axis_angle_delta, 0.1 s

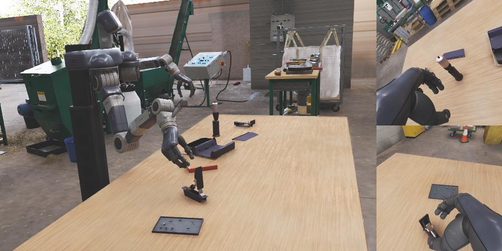R 489 -570 150, 58 -3 -81, -26 -95 -15, 44, tips 15 17 124, 24 76 125, 6 75 125, -10 40 66, -21 39 60. L 382 322 252, 0 0 -100, -100 1 0, 40, tips 15 -19 124, 24 -74 125, 7 -74 125, -10 -40 66, -21 -39 59. Base. Camera 656 -1811 580, -12 96 -23, 99 11 -6

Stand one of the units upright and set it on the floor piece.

right position: 0.0 0.9 -1.0; rotation: 0.03 0.53 -0.85 15.1; gripper: 3.0; thumb: 0.1 1.2 -0.2; index: -0.1 -0.7 -0.1; middle: 0.0 -0.7 -0.2; ring: 0.0 0.0 -0.2; little: 0.1 0.0 -0.3
left position: 0.0 0.0 0.0; rotation: -0.31 0.93 -0.20 0.1; gripper: 4.0; thumb: 0.0 0.0 0.0; index: 0.0 0.1 0.0; ring: 0.0 0.0 -0.1; little: 0.0 0.0 0.0
base: 0.0 0.0 0.0
